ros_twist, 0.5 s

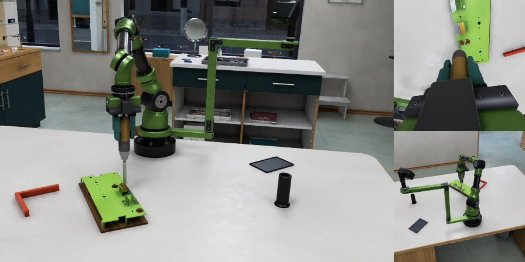R 405 -7 199, 1 1 -100, 53 -85 0, 34. Camera 1586 345 612, -95 -10 -31, -12 99 4

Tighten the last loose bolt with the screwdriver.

twist: {linear: {x: 0.000, y: 0.001, z: -0.008}, angular: {x: 0.00, y: 0.00, z: 0.00}}
gripper: {position: 0.000}
